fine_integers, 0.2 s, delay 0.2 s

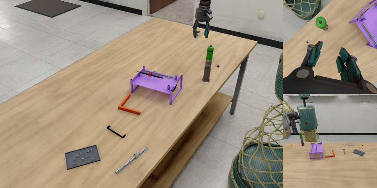R 639 -131 284, 2 2 -100, 91 42 3, 54. Base. Camera 351 1321 946, 34 -72 -61, -91 -41 -3
63870,-13109,28387,16914,26411,468,5370,0,0,0

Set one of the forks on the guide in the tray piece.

59343,-19491,23739,21282,23137,252,6175,-10,1,2
